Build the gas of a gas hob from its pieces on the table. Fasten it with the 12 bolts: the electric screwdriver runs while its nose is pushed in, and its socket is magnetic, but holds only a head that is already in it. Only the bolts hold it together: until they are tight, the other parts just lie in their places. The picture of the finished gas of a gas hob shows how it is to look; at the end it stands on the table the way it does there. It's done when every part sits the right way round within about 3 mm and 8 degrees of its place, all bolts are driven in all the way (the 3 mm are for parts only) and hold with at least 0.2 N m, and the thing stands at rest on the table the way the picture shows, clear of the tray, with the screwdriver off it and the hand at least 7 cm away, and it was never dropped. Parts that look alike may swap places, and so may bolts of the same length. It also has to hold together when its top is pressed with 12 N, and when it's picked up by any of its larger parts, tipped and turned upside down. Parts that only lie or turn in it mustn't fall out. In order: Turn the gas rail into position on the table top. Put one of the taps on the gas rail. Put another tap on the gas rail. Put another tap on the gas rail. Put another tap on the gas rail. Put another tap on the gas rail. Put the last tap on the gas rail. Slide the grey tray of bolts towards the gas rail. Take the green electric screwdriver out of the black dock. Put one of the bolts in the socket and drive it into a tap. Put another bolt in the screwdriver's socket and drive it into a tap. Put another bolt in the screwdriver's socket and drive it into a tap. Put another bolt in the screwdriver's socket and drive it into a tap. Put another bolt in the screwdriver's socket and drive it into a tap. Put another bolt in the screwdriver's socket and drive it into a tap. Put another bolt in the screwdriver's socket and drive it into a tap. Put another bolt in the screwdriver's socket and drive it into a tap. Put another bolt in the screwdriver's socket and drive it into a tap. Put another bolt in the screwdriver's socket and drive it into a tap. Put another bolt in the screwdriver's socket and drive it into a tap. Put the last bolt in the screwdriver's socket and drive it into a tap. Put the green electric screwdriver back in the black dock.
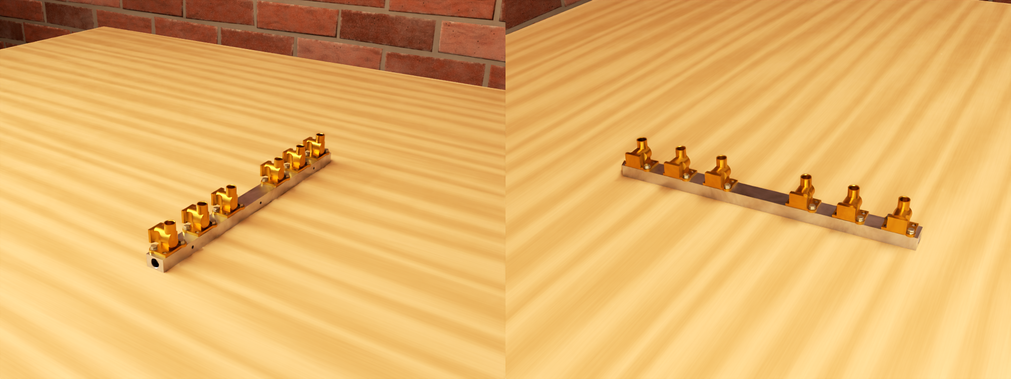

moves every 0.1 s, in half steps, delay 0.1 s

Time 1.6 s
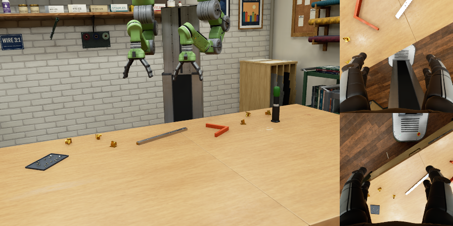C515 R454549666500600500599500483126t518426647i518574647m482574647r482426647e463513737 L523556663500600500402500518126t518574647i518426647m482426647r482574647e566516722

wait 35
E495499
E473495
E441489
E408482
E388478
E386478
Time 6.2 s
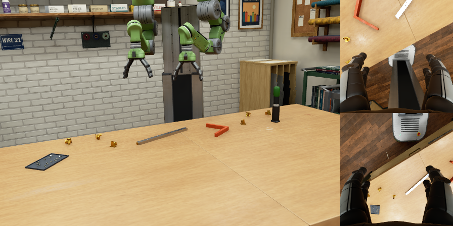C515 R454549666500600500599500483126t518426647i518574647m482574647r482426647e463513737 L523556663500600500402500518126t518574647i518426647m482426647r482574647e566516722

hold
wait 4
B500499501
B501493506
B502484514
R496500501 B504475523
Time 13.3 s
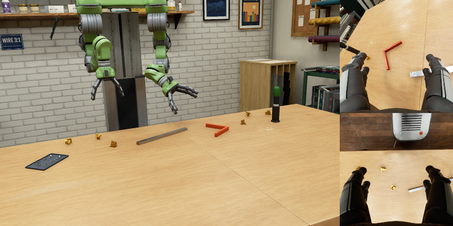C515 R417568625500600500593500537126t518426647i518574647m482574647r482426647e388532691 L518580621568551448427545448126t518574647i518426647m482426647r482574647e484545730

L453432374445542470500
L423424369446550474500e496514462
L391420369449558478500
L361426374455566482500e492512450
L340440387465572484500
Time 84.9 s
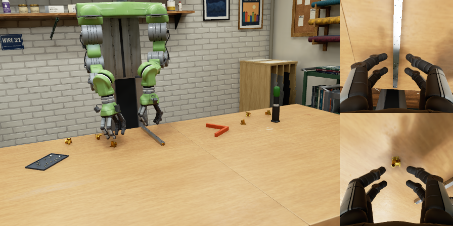C515 R433605575512599493544501590045t518469646i518531647m482531646r482469646e402553652 L472602609500600500409501459040t518528646i518472646m482472646r482528646e479530685

R501528503i500499500
R501538503t500505499i500493499m500494499r500506499
R502538501t500501500i500499500m500499500r500501500
R501532503
R501524503r500498500
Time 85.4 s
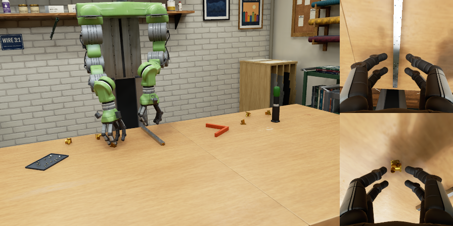C515 R434614575512599494544500590041t518471646i518528646m482528647r482472647e402555652 L472602609500600500409501459040t518528646i518472646m482472646r482528646e479530685

R499512502
Rm500501500
hold
hold
Rt500505500i500495500m500494500r500505500
Rt500511500i500489500m500488500r500511500
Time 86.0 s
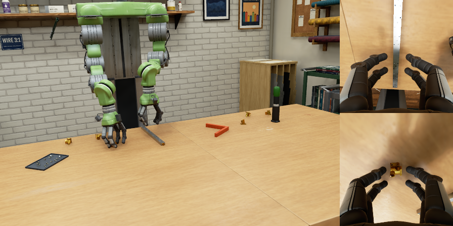C515 R434615575512599493544501590042t518471646i518529646m482529647r482471646e402556652 L472602609500600500409501459040t518528646i518472646m482472646r482528646e479530685

Rt500512500i500488500m500488500r500512500
Rt500502499i500497499m500496498r500504499
Rt500507498i500489497m500488496r500511497
Rt500513495i500481493m500481493r500518493
Rt500517493i500476490m500477490r500523490
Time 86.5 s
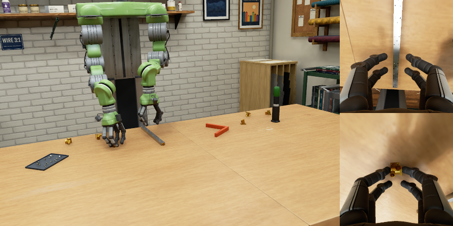C515 R434615575512599493544501590019t518482646i518518646m482511643r482488644e402556652 L472602609500600500409501459040t518528646i518472646m482472646r482528646e479530685

Rt500516494m500484493r500516493
Rt500517493i500477490m500489495r500512495
hold
Ri500476490r500511495
Rt500516494
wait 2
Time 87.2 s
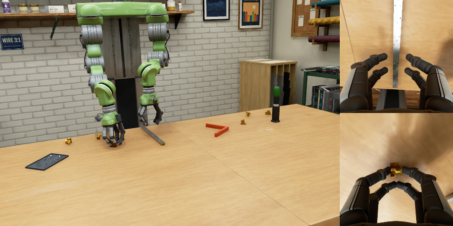C515 R434615575512599493544501590018t518483646i518517646m482505642r482494642e402556653 L472602609500600500409501459040t518528646i518472646m482472646r482528646e479530685

hold
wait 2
L513498501497504501500
L530496499497510503500e511518504
R501498503 L556494499494518504500e520534510
Re501498498 L579494497490526503500
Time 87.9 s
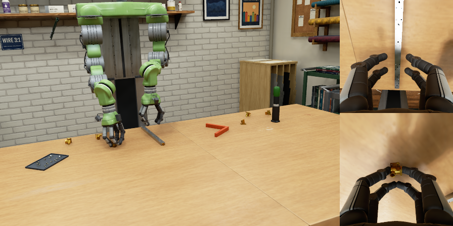C515 R434615575512599493544501590018t518483646i518517646m482505642r482494642e402556652 L475601608500600499407499462040t518528646i518472646m482472646r482528646e480531685

R501498503500502500500 L597488495488530504500e533524515
Rt500517493e501488498 L607486497487534506500
L609490502487536506500
L607482501483538504500
L604484513484538502500
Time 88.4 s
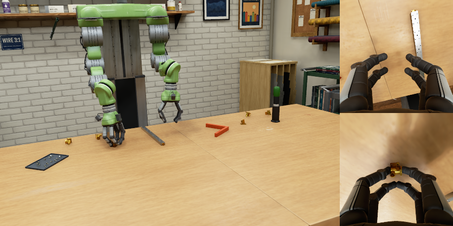C515 R434615575512599493545501589018t518483646i518517646m482505642r482494642e402556653 L500599607493599490401492490040t518528646i518472646m482472646r482528646e489536689

L603478523484538502500e536512512
L601478533484536502500
L597480543483536500500
L592482551481536499500
L583488561483536500500
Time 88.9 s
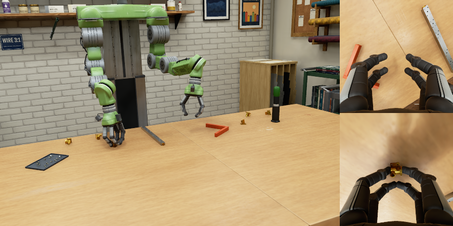C515 R434615575512599493545501589018t518483646i518517646m482505642r482494642e401557653 L527594613485596478404490525040t518528646i518472646m482472646r482528646e498538693

L579488566483536500500
L577486567484534498500
L568488561486530499500
L557490551487524499500
L541492538492518499500
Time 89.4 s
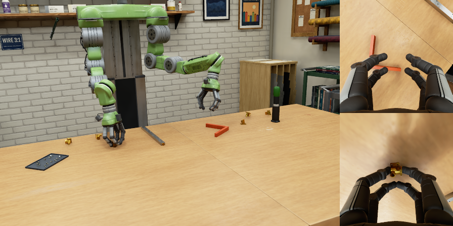C515 R434615575512599493545501589018t518483646i518517646m482505642r482494642e401557653 L547591629477592469416497554040t518528646i518472646m482472646r482528646e505539700

L528494528494512500500
L512496518
L503498510500502500500
hold
hold
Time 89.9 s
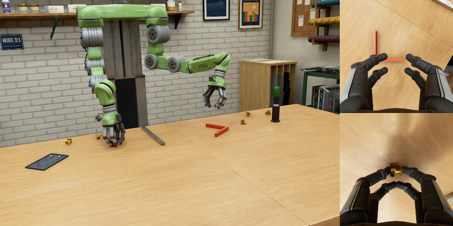C515 R434615575512599493545501589018t518483646i518517646m482505642r482494642e402557653 L554590635473591467422500562040t518528646i518472646m482472646r482528646e509539701

hold
R499496502
R497480501
R497460501
R503444510500502500500
R511436521501506498500
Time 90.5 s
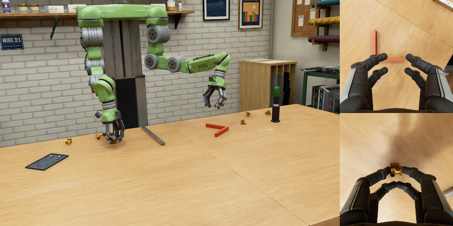C515 R434610575512599493545501589018t518483646i518517646m482505642r482494642e401556653 L554590635474591467422500562040t518528646i518472646m482472646r482528646e509539701

R524454548500516500500
R540480578500526500500
R547498598502532501500 L499498502
R550498602503534499500
R552500598501534498500
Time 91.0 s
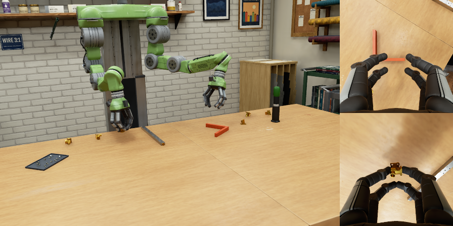C515 R442603592511599490562501578018t518483646i518517646m482505642r482494642e401554664 L554590635474591467422500562040t518528646i518472646m482472646r482528646e509539701

R551502593501534498500
R551502593503534499500
R550498597503534499500
R548496596500534500500
R548498592500532500500
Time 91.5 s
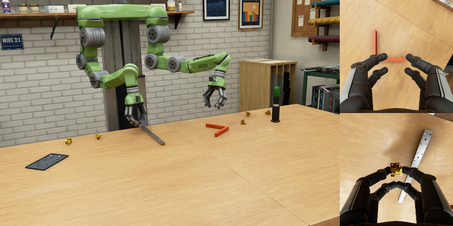C515 R457602619507599486585501553018t518483646i518517646m482505642r482494642e397553679 L554590635473591467422500562040t518528646i518472646m482472646r482528646e509538701

R540510574503526499500
R526524553503518499500
R514532529
R507532514501502498500
R502520505
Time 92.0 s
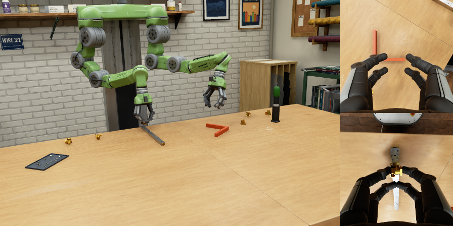C515 R464608631505599486591501541018t518483646i518517646m482505642r482494642e396554681 L554590635474591467422500562040t518528646i518472646m482472646r482528646e509539701

R499508504501500498500
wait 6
Ri500477490
hold
hold
hold
hold
hold
R494500509502502501500
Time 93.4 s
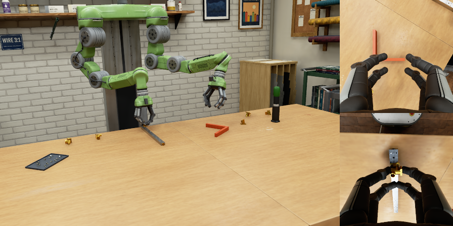C515 R464609631506599486591500541018t518483646i518517646m482505642r482494642e395554681 L554590635474591467422500562040t518528646i518472646m482472646r482528646e509539701

R488502519502504501500
R485506522502504501500
R486508520503504499500
R490510515
R494510509502500501500
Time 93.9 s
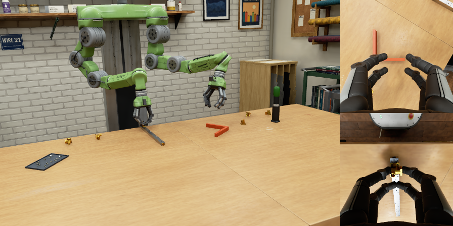C515 R461611636505599488592500538018t518483646i518517646m482505642r482494642e393554683 L554590635474591467422500562040t518528646i518472646m482472646r482528646e509539701

R497510503
R497510501
R497508501
Rt500515494i500478491m500489495r500511495
hold
hold
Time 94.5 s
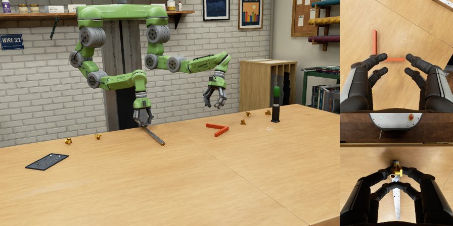C515 R461613636505599488592500538011t518487645i518514645m482504641r482496642e392554683 L554590635474591467422500562040t518528646i518472646m482472646r482528646e509538701

Rt500515493
Rm500489494
hold
hold
hold
hold
hold
hold
hold
hold
hold
hold
hold
hold
hold
Ri500479491
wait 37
Rt500509496i500487495m500493497r500507497
Rt500502499i500498499m500499499r500501499
Rt500499500i500501500m500501500r500499500
Rt500499500i500501500m500501500r500499500
Rt500498500i500501500m500502500r500498500
Rt500498500i500502500m500502500r500498500
R497500501t500492500i500508500m500512502r500489502
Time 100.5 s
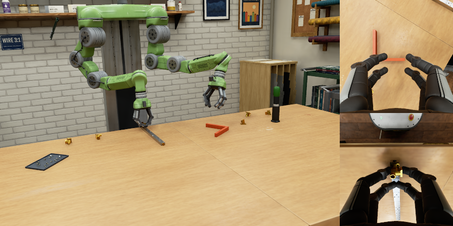C515 R461613636505599489592500538016t518484645i518517646m482506642r482493642e392554683 L554590635474591467422500562040t518528646i518472646m482472646r482528646e509539701

Rt500487501i500514501m500519504r500482504
Rt500490501i500511501m500519504r500482504
Rt500494501i500506501m500513502r500487502
Rm500507501
hold
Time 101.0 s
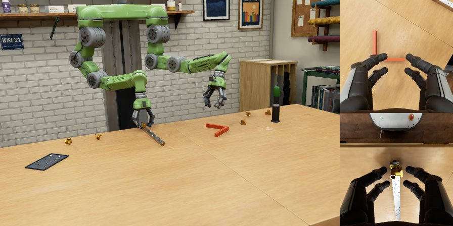C515 R461613636505599488592500538041t518472646i518529647m482525646r482475646e392555684 L554590635474591467422500562040t518528646i518472646m482472646r482528646e509539701

R497494501r500498500
R498480499m500501500
R499464497
R501450498
R500442500
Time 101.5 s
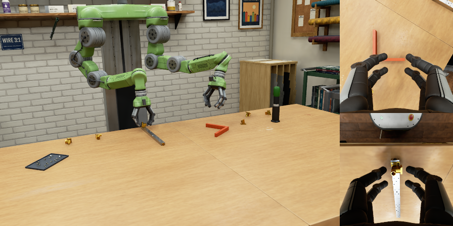C515 R461610636505599488592500538042t518471647i518529647m482528646r482471646e392553683 L554590635474591467422500562040t518528646i518472646m482472646r482528646e509539701

R499442502
R500450500e509488495
R500464500
R499478502
hold
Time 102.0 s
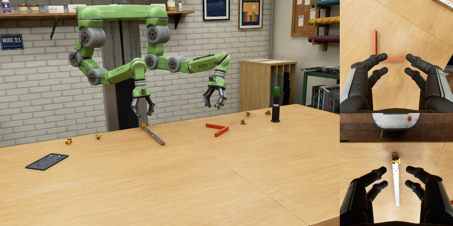C515 R461597636505599488592500538042t518471647i518529647m482529646r482471646e394549683 L554590635474591467422500562040t518528646i518472646m482472646r482528646e509539701

hold
hold
hold
R497498501
R497490501 L497490501
R497474501 L497472501e500474500
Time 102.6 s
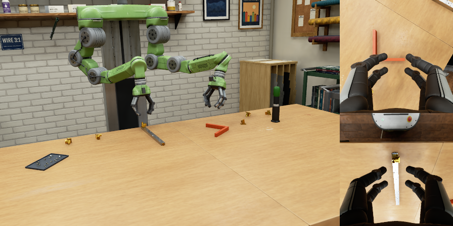C515 R461595636505599488592500538042t518471647i518529647m482529646r482471646e394549682 L554589635474591467422500562040t518528646i518472646m482472646r482528646e509539701

R497458501 L497456501e500456500
R497450501e500454500 L499450502e500448500
R497458501e500460500 L497458501e500456500
R499470502 L497468501
R499486502
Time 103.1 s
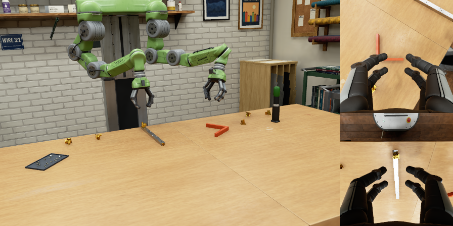C515 R461584636505599488592500538042t518471647i518529647m482529646r482471646e394539682 L554578635474591467422500562040t518528646i518472646m482472646r482528646e509528701

R497496501
hold
hold
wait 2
B496500500
B485501500
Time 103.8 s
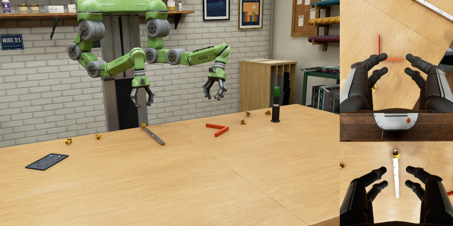C515 R461584636505599488592500538042t518471647i518529647m482529646r482471646e394539683 L554578635474591467422500562040t518528646i518472646m482472646r482528646e509528701

B470503499
B455505499
B445505499
B442505500
B444505500
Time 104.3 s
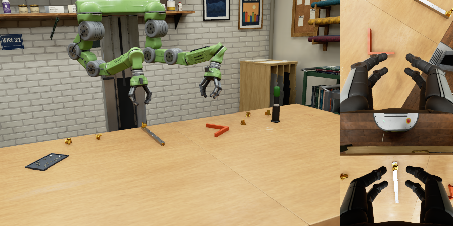C515 R456584652505599489592500538042t518471647i518529647m482529646r482471646e389539699 L549578651473591467422500562040t518528646i518472646m482472646r482528646e504528718

B452505499
B464504499
B480502500
hold
hold
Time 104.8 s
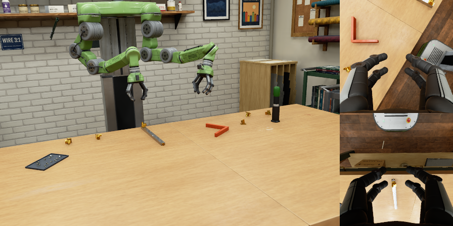C515 R450584675505599488592500538042t518471647i518529647m482529646r482471646e383539720 L543578674474590467422500562040t518528646i518472646m482472646r482528646e498528739

hold
hold
hold
R497496507 L497494507498500499500
hold
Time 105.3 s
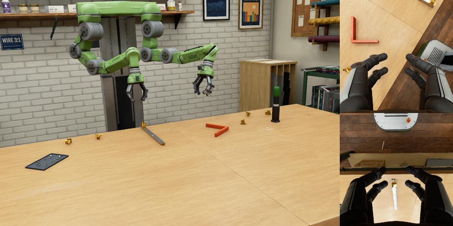C515 R450584673505599488593500538042t518471647i518529647m482529646r482471646e383539720 L543578672473591467422500562040t518528646i518472646m482472646r482528646e498528739

hold
hold
hold
hold
R496498500
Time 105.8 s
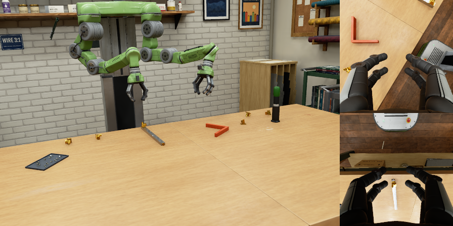C515 R450584673505599489593500538042t518471647i518529647m482529646r482471646e383539720 L543578672473591467422500562040t518528646i518472646m482472646r482528646e498528739

R488502487e503510497
R478506468502500501500m500501500
R469512443
R460514422502500501500e514516480
R450518414504500501500 Le500496500
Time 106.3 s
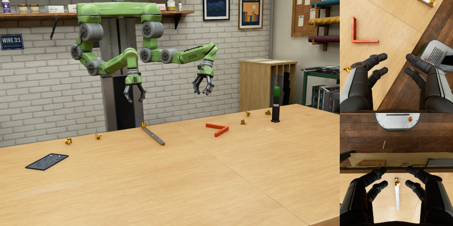C515 R446585667505599489592500538042t518471647i518529647m482529646r482471646e384541719 L543578672474591467422500562040t518528646i518472646m482472646r482528646e498528739

R444516412504500501500t500499500i500501500r500499500
R446514412
R448516413501500503500
R451516412501500503500
R451518412501500503500t500499500m500501500r500499500
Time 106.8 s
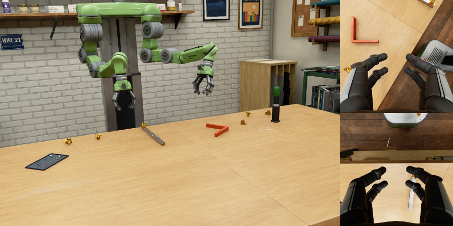C515 R433590644503600493592499538043t518470647i518530647m482529646r482471646e388543710 L543578672474591467422500562040t518528646i518472646m482472646r482528646e498528739

R449520411501500503500
R447518411501502503500
R446516412501502503500
R445514414502500501500i500501500
R450516414502500501500
